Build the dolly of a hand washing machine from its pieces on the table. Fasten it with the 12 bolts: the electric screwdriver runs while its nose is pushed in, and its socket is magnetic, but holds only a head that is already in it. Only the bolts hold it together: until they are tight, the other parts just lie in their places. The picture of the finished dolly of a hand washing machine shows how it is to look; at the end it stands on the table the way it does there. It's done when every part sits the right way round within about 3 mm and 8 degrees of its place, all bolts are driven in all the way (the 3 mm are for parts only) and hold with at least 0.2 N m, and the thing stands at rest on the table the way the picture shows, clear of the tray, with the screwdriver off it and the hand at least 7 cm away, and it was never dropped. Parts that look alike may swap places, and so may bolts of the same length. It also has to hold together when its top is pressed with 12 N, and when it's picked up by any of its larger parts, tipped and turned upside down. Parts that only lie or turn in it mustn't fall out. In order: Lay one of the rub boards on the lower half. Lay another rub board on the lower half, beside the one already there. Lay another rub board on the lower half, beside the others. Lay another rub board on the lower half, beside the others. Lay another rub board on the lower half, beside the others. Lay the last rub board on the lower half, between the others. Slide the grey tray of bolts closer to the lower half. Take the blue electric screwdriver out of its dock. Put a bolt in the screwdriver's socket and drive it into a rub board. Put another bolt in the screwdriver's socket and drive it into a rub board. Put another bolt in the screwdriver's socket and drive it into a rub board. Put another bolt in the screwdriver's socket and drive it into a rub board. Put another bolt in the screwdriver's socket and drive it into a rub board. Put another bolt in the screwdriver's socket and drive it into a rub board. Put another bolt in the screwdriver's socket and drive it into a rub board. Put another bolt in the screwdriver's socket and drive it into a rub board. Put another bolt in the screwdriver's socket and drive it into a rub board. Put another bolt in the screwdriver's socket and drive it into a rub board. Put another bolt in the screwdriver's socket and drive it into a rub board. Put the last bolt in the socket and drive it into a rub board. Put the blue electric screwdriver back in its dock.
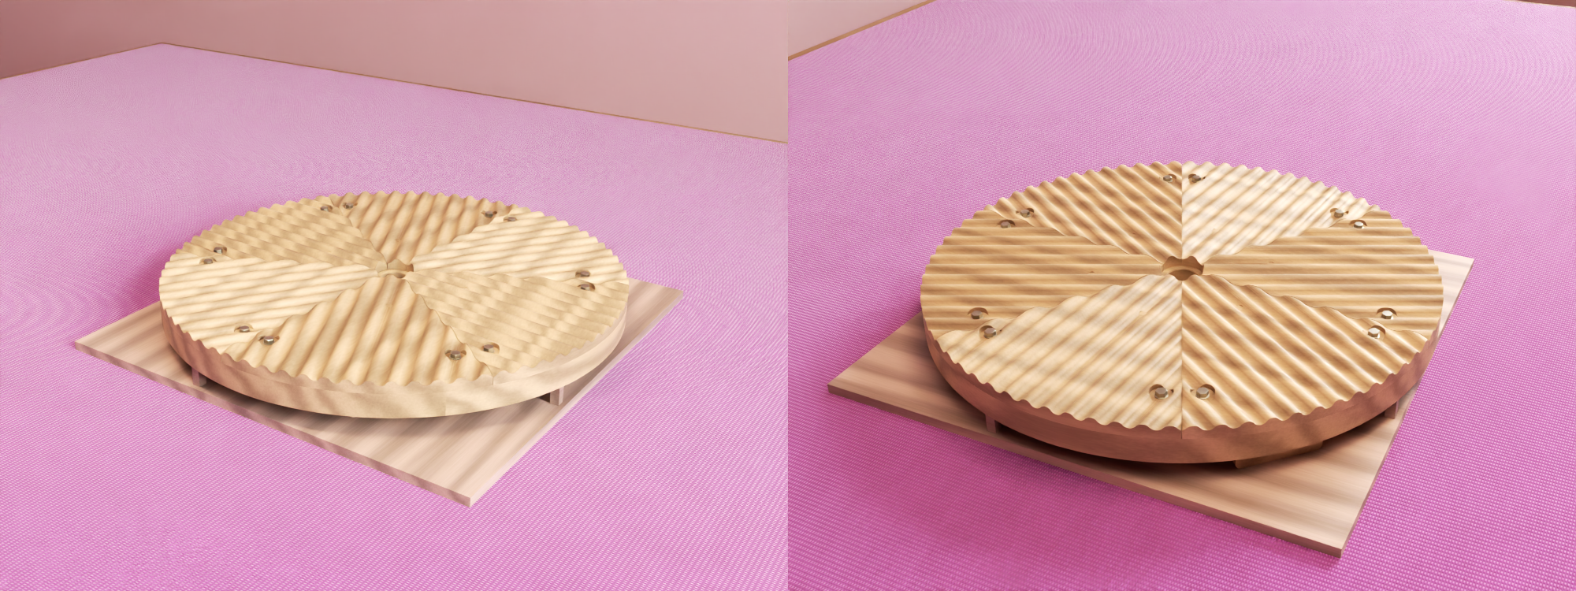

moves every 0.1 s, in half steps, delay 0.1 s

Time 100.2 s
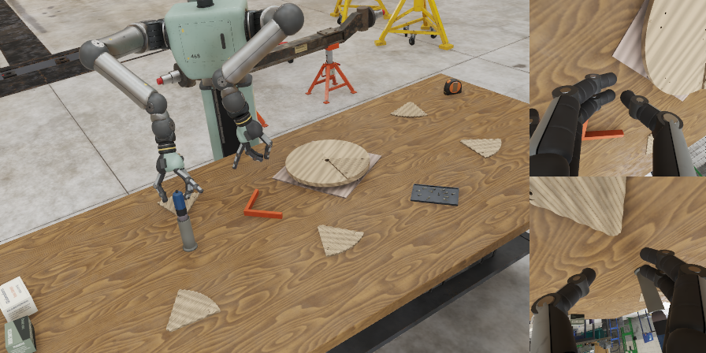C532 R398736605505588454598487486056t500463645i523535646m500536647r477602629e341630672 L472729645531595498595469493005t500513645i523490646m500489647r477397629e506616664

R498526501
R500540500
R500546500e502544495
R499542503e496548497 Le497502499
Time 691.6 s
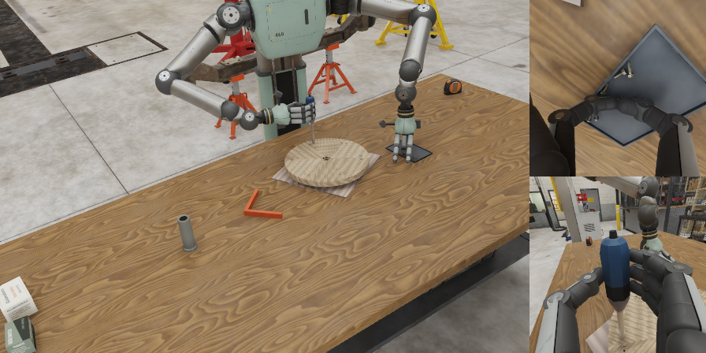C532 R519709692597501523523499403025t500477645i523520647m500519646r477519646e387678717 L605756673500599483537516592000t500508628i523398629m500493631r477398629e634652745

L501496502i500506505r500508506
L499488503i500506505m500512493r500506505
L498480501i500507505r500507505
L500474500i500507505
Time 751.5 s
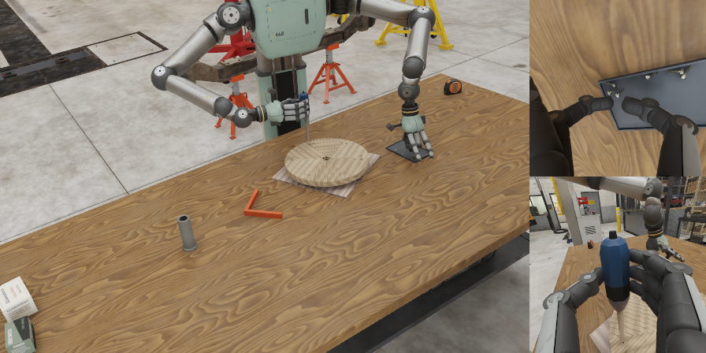C532 R513704690597499523523500403025t500477645i523519647m500519646r477519646e383674719 L610751664506598480480521596008t500514629i523400631m500488631r477398629e632653743

R502504499
hold
hold
hold
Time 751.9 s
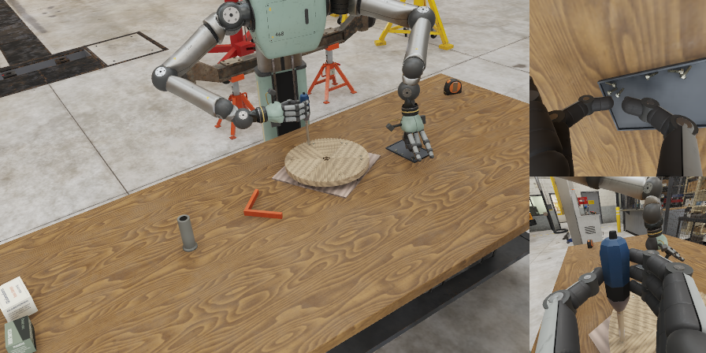C532 R513705690597500523523500403025t500477645i523519647m500519646r477519646e384675719 L610751664506598480480521596008t500514629i523400631m500488631r477398629e632653742

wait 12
Rt500532485
R499502503
R500508504
R502508504
hold
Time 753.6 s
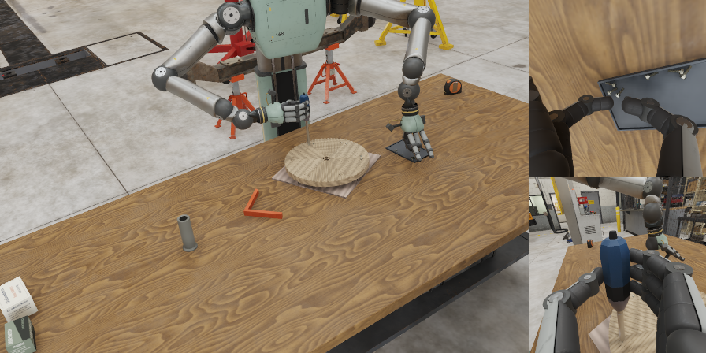C532 R513706690597499523523500403025t500477645i523519647m500519646r477519646e384675719 L610751664506598480480521596008t500514629i523400631m500488631r477398629e632653742

hold
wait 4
R499500503498500501500
R499506503499500503500
R499506503499500503500
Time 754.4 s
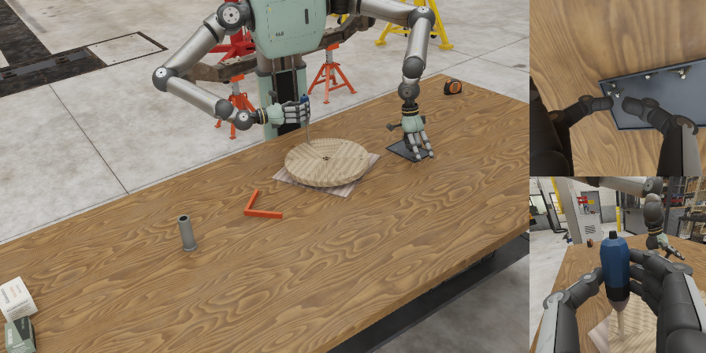C532 R514706690597500523523499403025t500477645i523520647m500519646r477519646e384675719 L610751664506598480480521596008t500514629i523400631m500488631r477398629e632653742

hold
R498504501
hold
hold
R499506503
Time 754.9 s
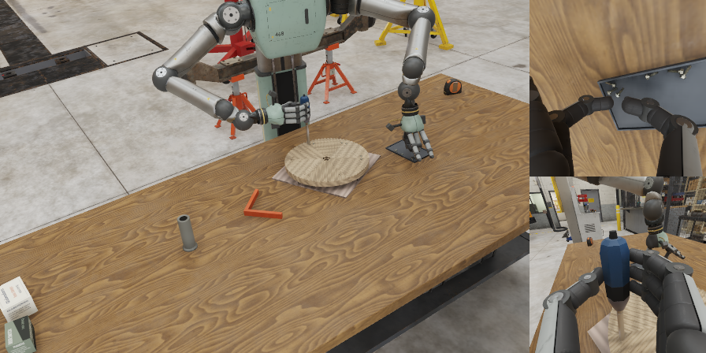C532 R514707690597501524524499403025t500477645i523520647m500519646r477519646e384675719 L610751664506598480480521596008t500514629i523400631m500488631r477398629e632653742

R499508503
R499510503
hold
R498508501 L501502502
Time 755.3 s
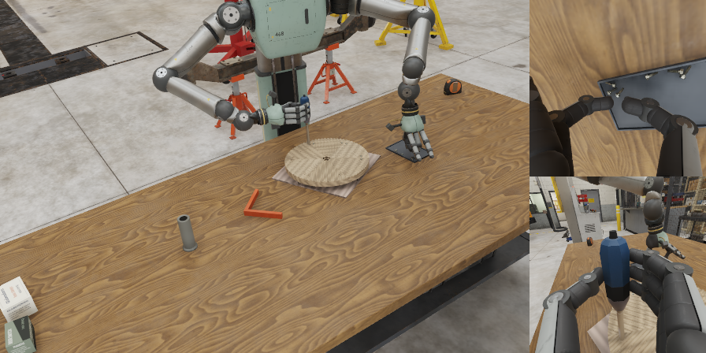C532 R514707690597500524524499403025t500477645i523520647m500519646r477519646e385676719 L610751664506598480480521596008t500514629i523400631m500488631r477398629e632653742

R498510501 L501510502
L501516502500502500500
R499510503 L501516502
L499514503499502498500
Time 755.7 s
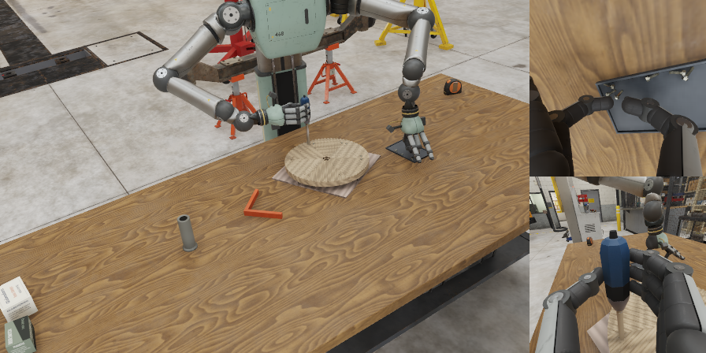C532 R514708690597500524524499403025t500477645i523520647m500519646r477519646e385676719 L610753664506598480481521596008t500514629i523400631m500488631r477398629e632654742

R496510502 L499512503
R496510502 L498510501
L500506500
L501504502501500502500
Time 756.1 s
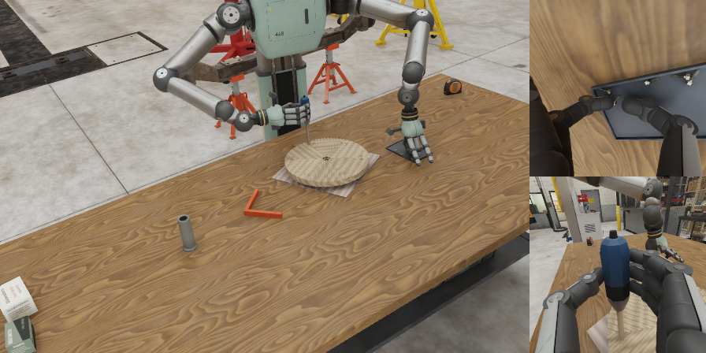C532 R514708690597500524524499403025t500477645i523520647m500519646r477519646e385676719 L610756665506598479482522596008t500514629i523400631m500488631r477398629e631655742

L500502504
R498510501 L500502509504500498500
L500504509508500493500
L499504507508500493500
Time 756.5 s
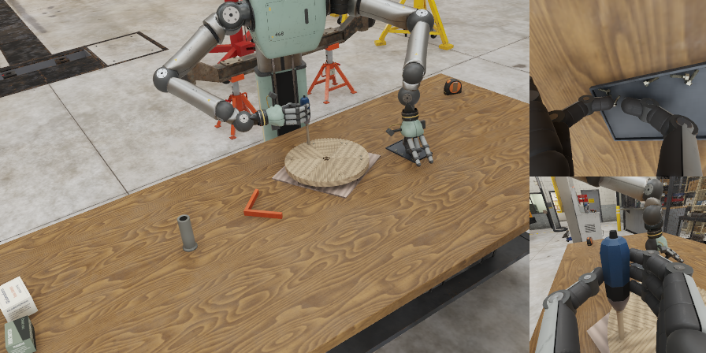C532 R514708690597500524524499403025t500477645i523520647m500519646r477519646e385676719 L610756665506598481482520596008t500513628i523400631m500488631r477398629e631655742

L499504507507500496500t500502501
R499510503
Lt500503502
Lt500501502i500498498m500502500
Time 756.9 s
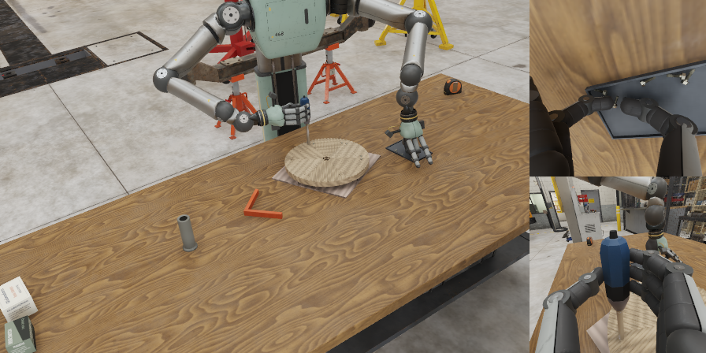C532 R514708690597500524524499403025t500477645i523520647m500519646r477519646e385676719 L610756666509598485482516597007t500512628i523400631m500488631r477398629e628655739

Lt500497502m500505500
L501504502t500497501m500505500
R498510501 Lt500497501m500505500
R498510501 Lt500497501m500505500
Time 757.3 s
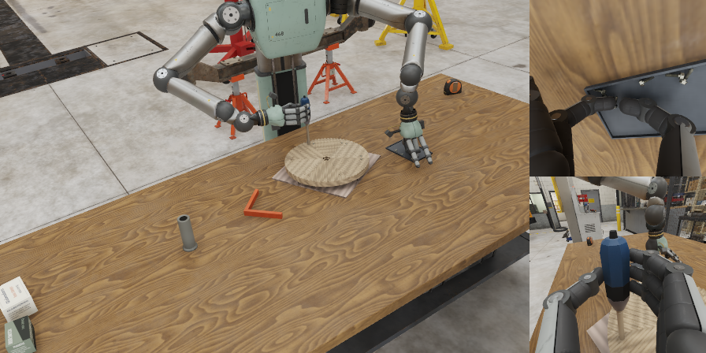C532 R514708690597500524524499403025t500477645i523520647m500519646r477519646e385676719 L610756666509599485482516597001t500510628i523400632m500491631r477398629e628655739

Lt500497501
L501502502t500502501m500501499
R498512501 L501500502t500500499i500498498m500505496r500501501
L501494502t500497497i500501501m500510493r500504504
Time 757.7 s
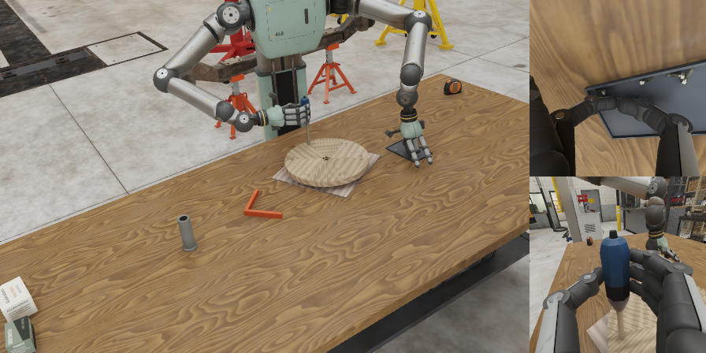C532 R514708690597500524524499403025t500477645i523520647m500519646r477519646e385676719 L610756666509599485482516597000t500508628i523400632m500493632r477398629e628655739

L501486502t500494496i500504503m500512492r500506505
L500480500i500506505r500506505
L500474500i500507505r500506505
L499470503i500507505r500506505e503480496
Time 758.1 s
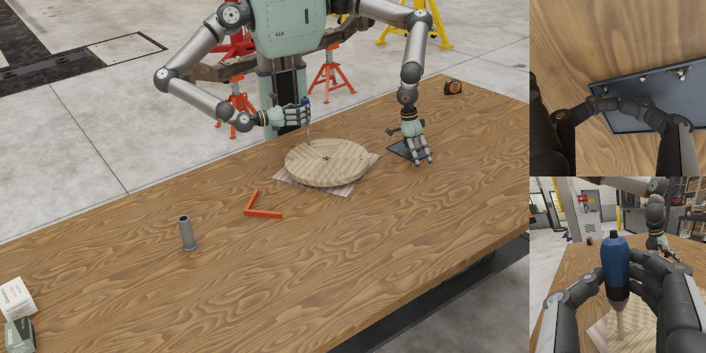C532 R514709690597500524524499403025t500477645i523520647m500519646r477519646e385676719 L610754666509598485482516597000t500509628i523404635m500495630r477403634e629654739

L499478503r500507505
Li500505503
hold
Li500504502m500511494r500504502
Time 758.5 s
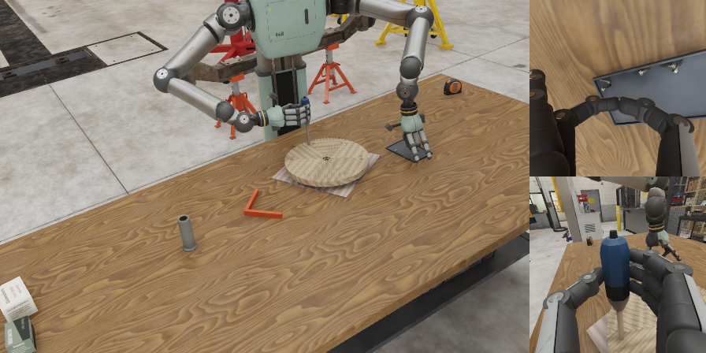C532 R514709690597500524524499403025t500477645i523520647m500519646r477519646e385676719 L610750666509598485482516597000t500509628i523411640m500495630r477410639e630651739

Li500504502r500505503
Li500504502r500505503
R497510504 Li500504502r500505503
Li500504502
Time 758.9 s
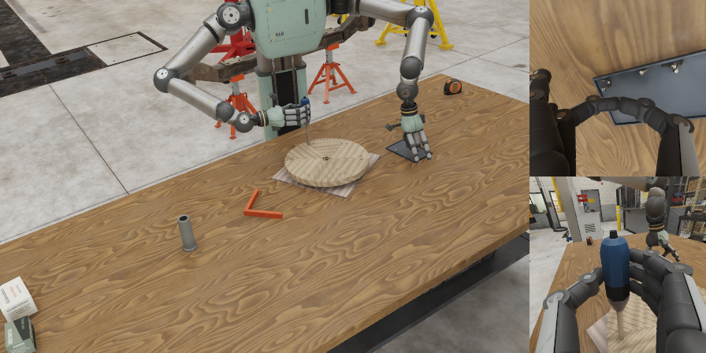C532 R514709690597500524524499403025t500477645i523520647m500519646r477519646e385676719 L610750666509599485482516597000t500509628i523416643m500495630r477415642e630651739

R496510502 Lr500502501
Li500503501
Rt500531486m500480492r500479491
Rt500529487i500481493 Li500502501
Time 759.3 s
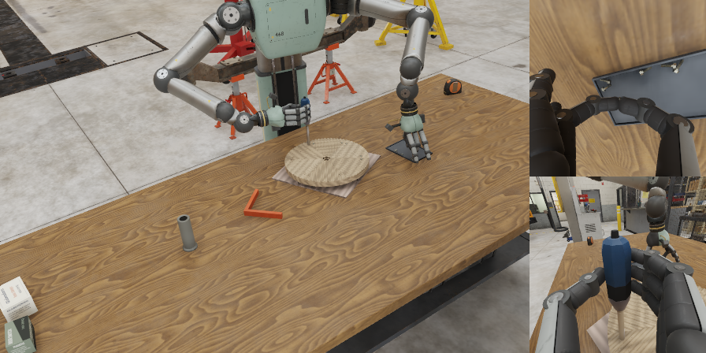C532 R514709690597500524524499403025t500478644i523521647m500521647r477520647e385677719 L610750666509599485482516597000t500509628i523420644m500495630r477418644e630651739

R498512501t500530486i500482494 Lr500501500
Ri500483494m500481492
Lr500501500
Lr500502501
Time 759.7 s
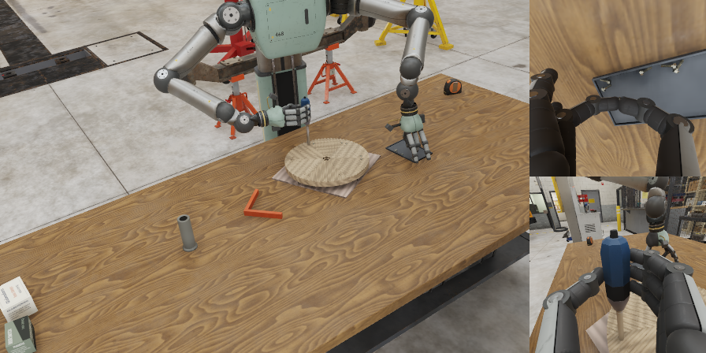C532 R514709690597500524524499403025t500477645i523520647m500519646r477519646e385677719 L610750666509599485482516597000t500509628i523422645m500495630r477420644e630651739

Lr500503501
Rt500531486
Rr500480492
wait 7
Lm500510494
hold
hold
Lt500493495
hold
hold
hold
hold
R496506502 L500490500
R496498502 L500476500
R496490502 L496454502501506502500
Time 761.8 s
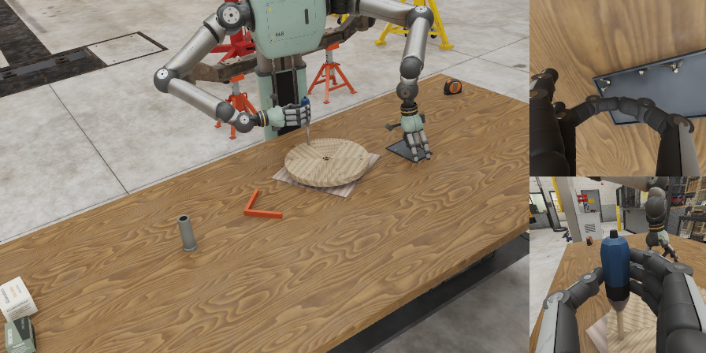C532 R514709690597500524524499403025t500477645i523520647m500519646r477519646e385677719 L610750666509599485482516597000t500509628i523422645m500495630r477423645e630651739

R497482504 L494434506499518503500
R498474505 L484436509498536505500
R500462504 L474456510495560507500
R501458502500502500500 L467480511491574509500
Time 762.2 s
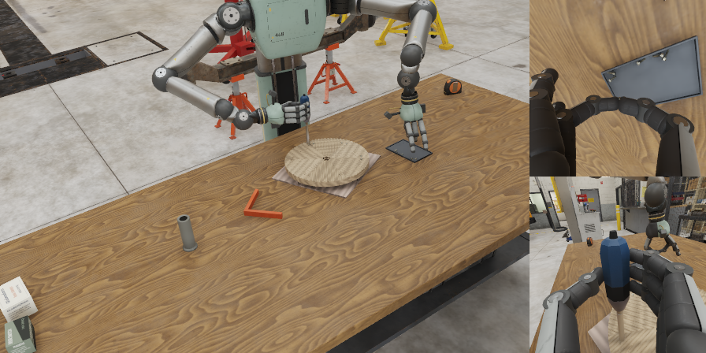C532 R514705690597501523523499403025t500477645i523520647m500519646r477519646e384675719 L608738666505599484496517599000t500509628i523422645m500495630r477423645e633646742

R503448494503506501500 L466490509487578509500e521492530
R511452487506514499500 L466492509483576507500
R517466477511524496500t500532485 L466492509481576506500
R520480471515532494500 L465492510478576505500
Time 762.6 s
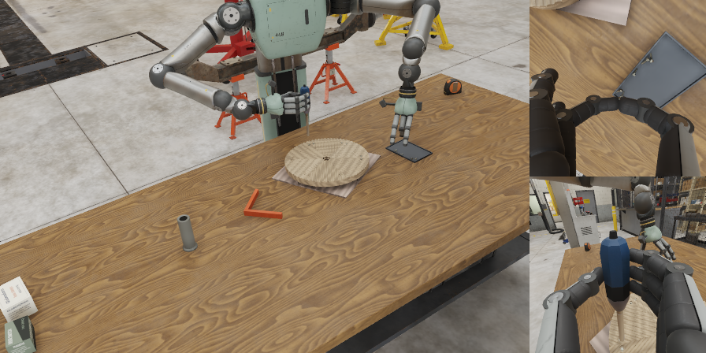C532 R515696688598501518518502402025t500477645i523520647m500519646r477519646e382672720 L600735668488597477549526583000t500509628i523422645m500495630r477423645e638644749

R522488470517534493500 L465494510474576503500
R522490470517534493500 L465494510471574502500e513498525
R524492469517532493500e515534510 L465494510467574502500
R523492467516532491500 L466490509464572501500e512504526
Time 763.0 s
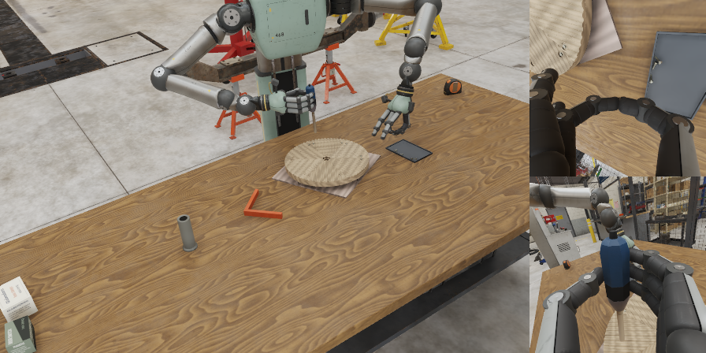C532 R520693681600496494495513401025t500477645i523520647m500519646r477519646e382678723 L592733670471591471584539538000t500509628i523422645m500495630r477423645e641644756

R524488469515534490500e527536508 L466490509461570499500
R525494470515532490500 L466498512458566498500
R524488469515532490500 L464490508453566498500
R525496470515532490500 L466498512455564497500
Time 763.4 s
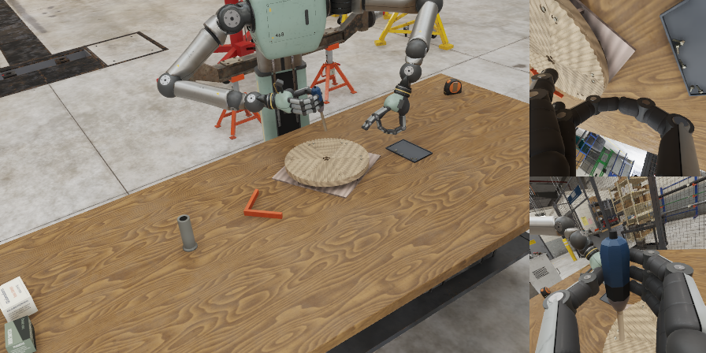C532 R525690672595491470473526407025t500477645i523520647m500519646r477519646e387685725 L584731671454582466589541479000t500509628i523422645m500495630r477423645e644643761

R525490470513532486500 L465492508450562496500
R523490471513532486500 L459492509447558495500
R523490471513530486500 L448490505445556496500
R521490475511526487500 L436490499455544497500m500509495
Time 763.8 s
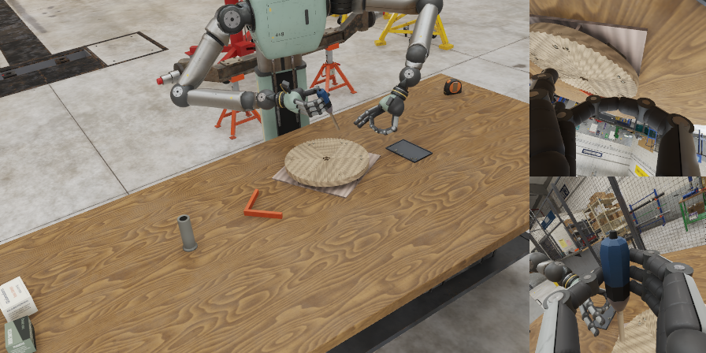C532 R530689665584487447455539420025t500477645i523520647m500519646r477519646e398699728 L576730672440570462568520429000t500509628i523422645m500495630r477423645e645646764

R518494479510522490500 L425490488471524497500
R512496484507518492500 L431488486487510498500
R508494489503512494500r500480491 L450492491
R504494495503508496500m500482493 L470494496498500501500
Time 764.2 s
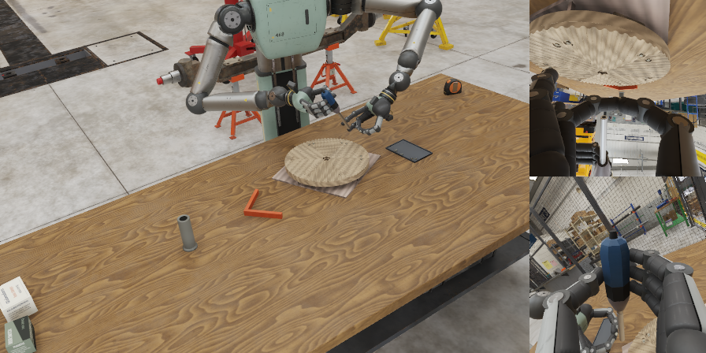C532 R534688659573486433446548431025t500477645i523520647m500519646r477519646e410709731 L562728670433563461550500414000t500509628i523422645m500496630r477423645e643649760

R502496499
hold
Rr500480492
hold
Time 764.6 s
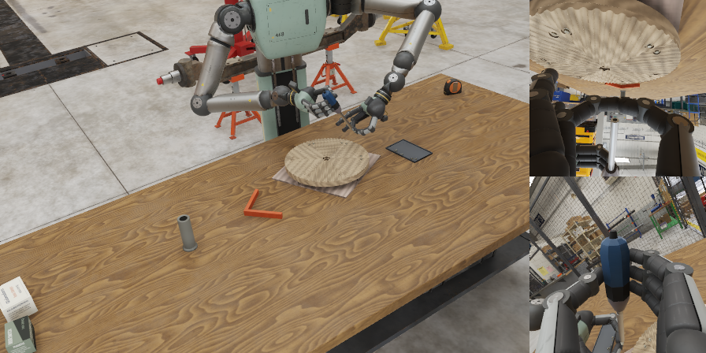C532 R535688658570485430444550434025t500477645i523520647m500519646r477519646e413711732 L558727669432562461550500414000t500509628i523422645m500496630r477423645e642650758

L498498501
hold
hold
hold
hold
hold
hold
hold
hold
hold
hold
hold
hold
hold
hold
hold
hold
hold
hold
Lt500493494
hold
hold
hold
hold
hold
hold
hold
hold
hold
hold
hold
hold
hold
hold
hold
hold
hold
hold
hold
hold
hold
hold
hold
hold
hold
Lm500508496
hold
hold
hold
hold
hold
hold
hold
Lt500492494
hold
hold
hold
hold
Rr500481492
hold
hold
hold
hold
hold
hold
hold
Ri500484495
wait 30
Rr500481493
Ri500483494
hold
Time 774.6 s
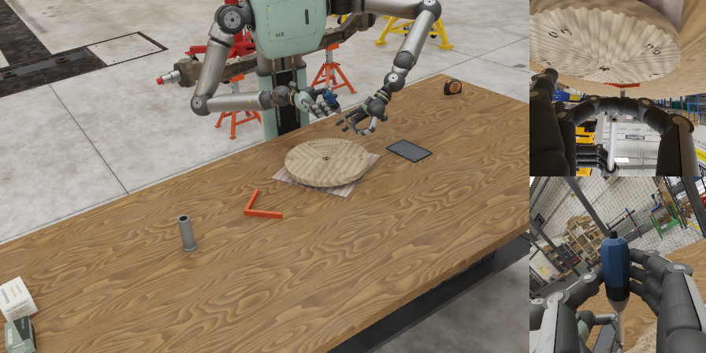C532 R535688658570485430444550434025t500477645i523520647m500519646r477519646e413711732 L558727669432562461550500414000t500509628i523422645m500495630r477423645e642650758

hold
hold
hold
hold
hold
Lt500492493
hold
Lm500508497
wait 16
Lm500507497
hold
hold
Lt500493494i500499499m500505498r500498499
Li500498499r500497499
Lt500495496i500496498m500504499r500496498
Lt500497497i500493497m500502499r500494497
Li500492495r500492496
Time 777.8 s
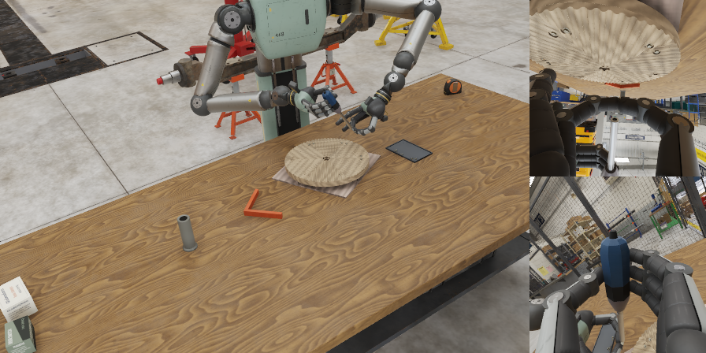C532 R535688658570485430444550434025t500477645i523520647m500519646r477519646e413711732 L558727669432562461550500414000t500509628i523420644m500495630r477420644e642650758

Li500492495r500492496
Li500494496r500493496
Li500495497
Lr500497498
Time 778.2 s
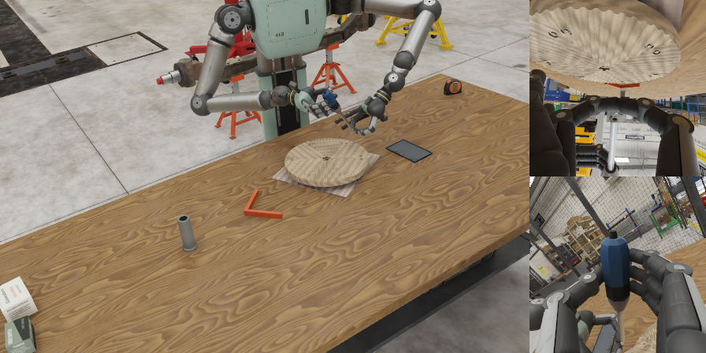C532 R535688658570485430444550434025t500477645i523520647m500519646r477519646e413711732 L558727669432562461550500414000t500509628i523411639m500495630r477411639e642650758

Li500498499
hold
Lr500499499
hold
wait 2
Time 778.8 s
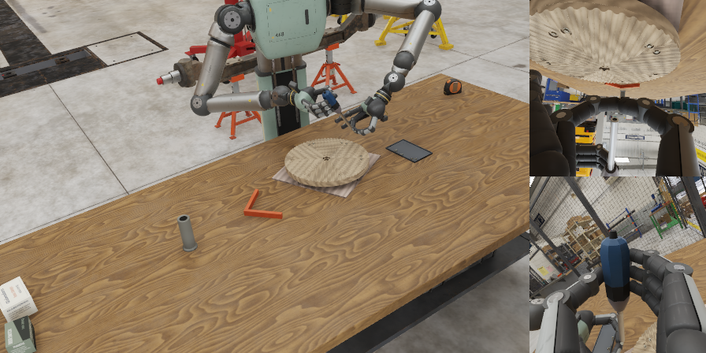C532 R535688658570485430444550434025t500477645i523520647m500519646r477519646e413711732 L558727669432562461550500414000t500509628i523408638m500495630r477408637e642650758

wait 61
L494494501
Rm500482494 L487486500
L484482500i500501501r500501501
L487486500r500502501
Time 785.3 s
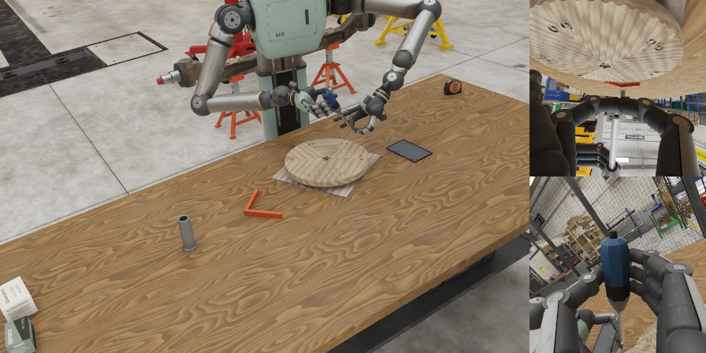C532 R535688658570485430444550434025t500477645i523520647m500519646r477519646e413711732 L556726669432562461550500414000t500509628i523408638m500495630r477408637e642649758

L491488500i500502501r500502502
Rm500482493 L495488498r500502501
L495488498r500502501
L493488499i500501501r500502501
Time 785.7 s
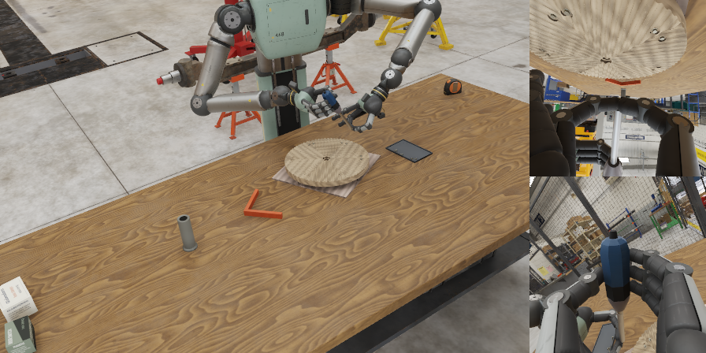C532 R535688658570485430444550434025t500477645i523520647m500519646r477519646e413711732 L555724669432562461550500414000t500509628i523410639m500495630r477410639e641648757

L493488499
L494488497i500502501
L492486498r500501501
L492484498i500502501m500503499r500502501
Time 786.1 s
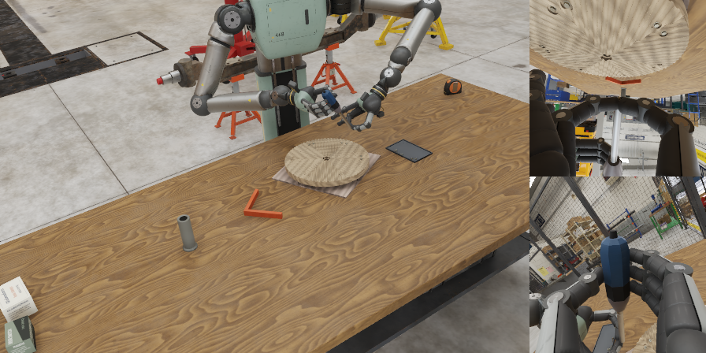C532 R535687658570485430444550434025t500477645i523520647m500519646r477519646e413711732 L554722668433563461550500414000t500509628i523412640m500495630r477412639e641648756

L492486498t500496497i500504502m500504498r500505503
L495488498i500506503r500506503
Li500507503r500507503
Lt500495497i500505503m500504499r500506503
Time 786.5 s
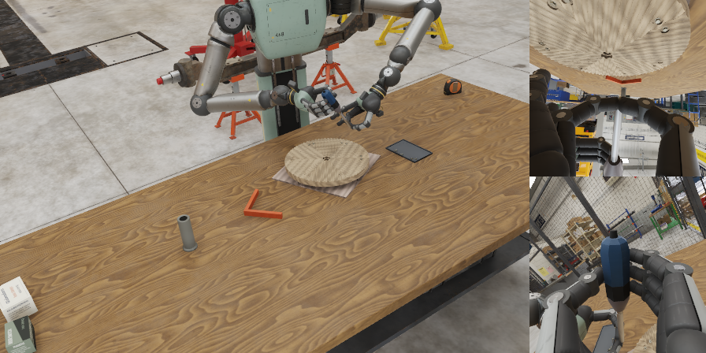C532 R534687658570485430444550434025t500477645i523520647m500519646r477519646e413711732 L553721668433563461550501414000t500509628i523417642m500495630r477417642e641648756

L497494499t500496497i500500501m500502500r500501500
L501498502i500497499r500496499
L501500502i500496498r500495498
Li500496498r500495498
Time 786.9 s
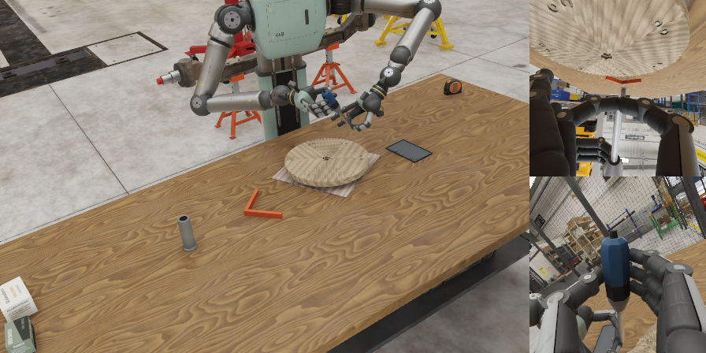C532 R535687658570485430444550434025t500477645i523520647m500519646r477519646e413711732 L554722668432562461550500414000t500509628i523417643m500496630r477417643e641648756

Li500497498
hold
Li500499499r500499499
R500502504 Lr500499499
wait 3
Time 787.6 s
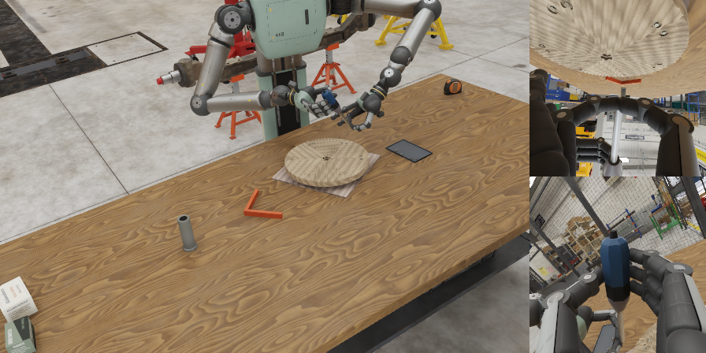C532 R535687658570485430444550434025t500477645i523520647m500519646r477519646e413711732 L554722668432562461550500414000t500509628i523413640m500496630r477413640e641648756

hold
Li500499500
hold
hold
hold
Li500499499
hold
hold
Li500501500
hold
hold
hold
Rr500481493
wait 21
Ri500482493
hold
hold
hold
hold
hold
hold
hold
hold
hold
hold
hold
hold
hold
hold
hold
hold
hold
hold
hold
hold
L498496501t500497498
L498498501t500499499m500501500
L498500501t500501500m500499500
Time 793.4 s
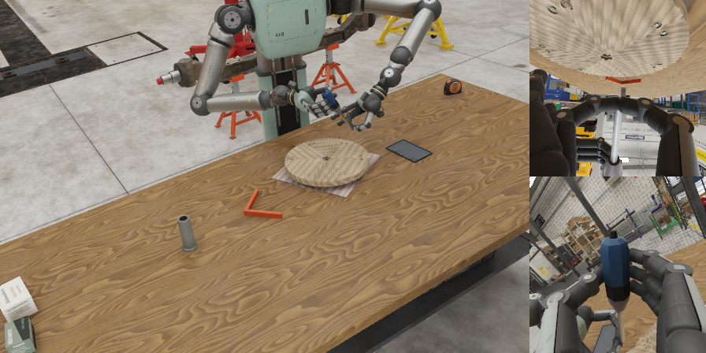C532 R535687658570485430444550434025t500477645i523520647m500519646r477519646e413711732 L554722668432562461550500414000t500509628i523413640m500496630r477413640e641648756

L501502502e497494495
Ri500483494 L503506505t500502500m500498500
L507512508m500498500
R496496502 L512518509t500504500m500496500
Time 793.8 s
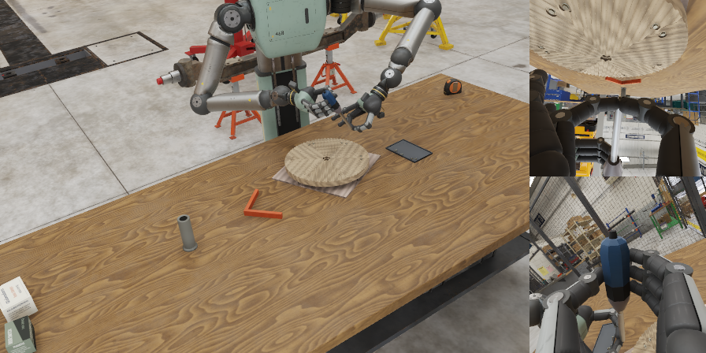C532 R535688658570486430444550434025t500477645i523520647m500519646r477519646e413710732 L555723669432562461550500414000t500510629i523413640m500495630r477413640e641647756

R490488499 L521510509t500503500i500493496m500495500r500493496
R480482497499498498500 L534502511502498499500t500502500i500490493r500489492
R468478499496496502500 L555500513509494500500i500488492r500489492
R455478502494490506500e436458478 L571502514519484501500i500491493m500498500r500492493
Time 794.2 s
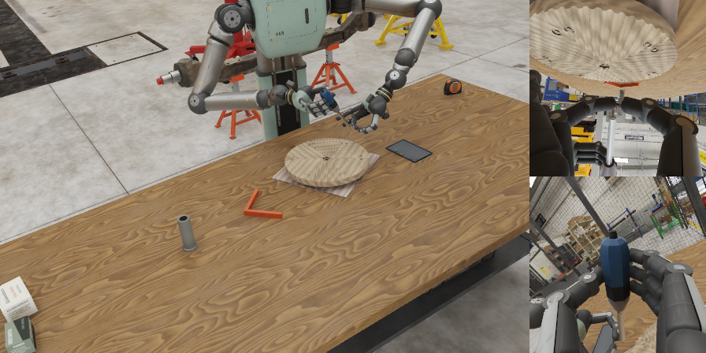C532 R532686657571485431445550433025t500477645i523520647m500519646r477519646e411709732 L561726670433563461551501414006t500513629i523406636m500490630r477406636e642648759

R447488506491480512500 L571506505536466503500i500494495r500494495
R440498512486472517500 L563512495549452503500e500486496
R442506516483468519500 L552512487552446503500i500496496
R446512518482466517500 L550516487551442502500i500496496r500499499
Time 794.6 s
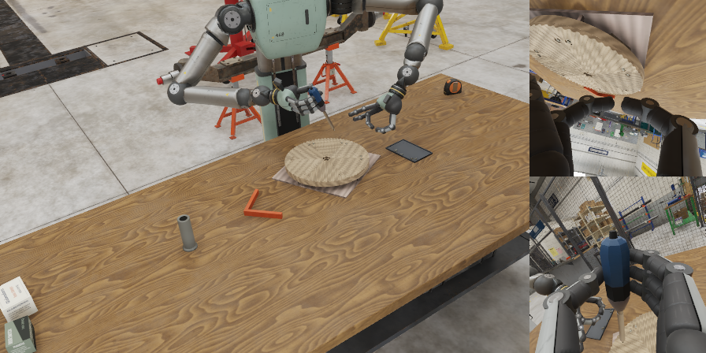C532 R521685660582488444452538421025t500477645i523520647m500519646r477519646e393695728 L576728671442572463572525435007t500513628i523402633m500489630r477398630e644646763

R449512519479466516500 L550516487548438501500
R449512519479466516500 L551514488546436500500
R449510519480466513500 L552514487541436500500e485492469
R449512519480466513500 L551514486538432499500
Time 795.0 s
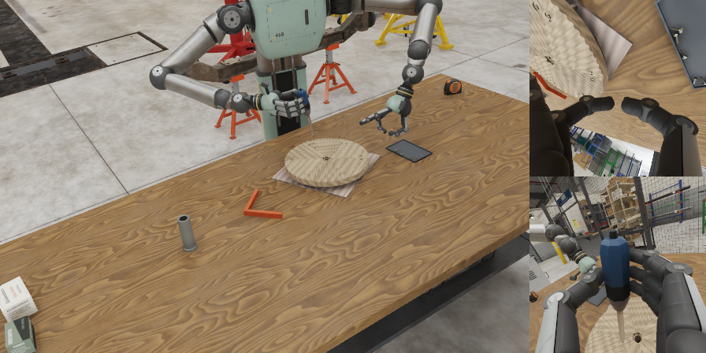C532 R510688664595492469471520407025t500477645i523520647m500519646r477519646e380676727 L588732668457584468590541487007t500513628i523402633m500488630r477398629e643645759

R452514517479468512500 L548514488536432499500i500496496
R454518516480468509500 L549516489535430497500
R462520514483472507500 L550514487531428494500
R470524512485478506500 L550516487527426495500i500493494
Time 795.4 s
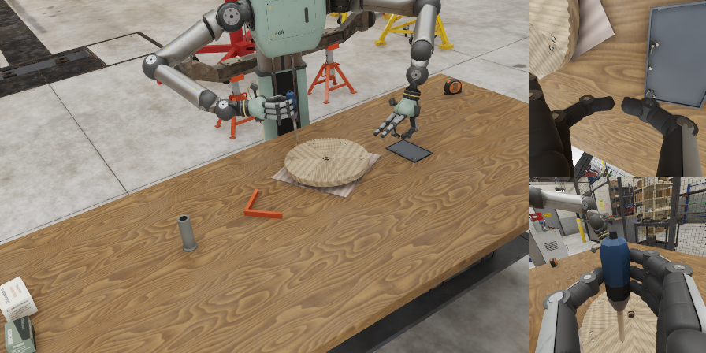C532 R500692668600497493493505400025t500477645i523520647m500519646r477519646e376665727 L599736665474593473582536544007t500513628i523402633m500488630r477398629e639644752

R484532509490488503500 L546522488522432495500e477504462
R493536504496494500500 L543528490518440495500i500496496
R497532504 L530540493511456494500
R500522504 L517550498506474494500
